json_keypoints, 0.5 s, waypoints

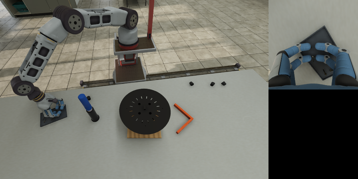R 811 -492 5, 2 18 -98, 96 -27 -2, 10, tips 18 -13 131, 18 13 131, -18 14 131, -18 -13 130. Base. Camera 1235 -56 672, -62 6 -78, 13 99 -3
{"arm": {"points": [808.5, -513.7, 123.5, 797.0, -488.4, 5.8, 825.8, -496.4, 5.0], "thumb": [18.4, -13.2, 130.6], "index": [18.4, 12.8, 130.8], "middle": [-18.4, 14.2, 131.4], "ring": [-18.4, -13.4, 130.5]}, "base": [0.0, 0.0, 0.000]}

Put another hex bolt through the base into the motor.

{"arm": {"points": [808.5, -513.6, 121.5, 800.3, -488.8, 3.8, 822.1, -494.9, 3.2], "thumb": [18.4, -10.0, 129.6], "index": [18.4, 8.1, 128.7], "middle": [-18.4, 8.3, 128.6], "ring": [-18.4, -8.8, 128.5]}}
